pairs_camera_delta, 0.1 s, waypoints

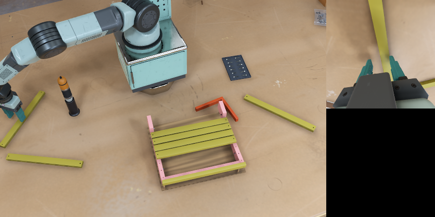R -621 32 1525, 5 61 79, 94 25 -25, 50. Camera 1219, -5 -62 -78

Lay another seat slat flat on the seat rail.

position x=-1 y=-11 z=-14 grip=-3
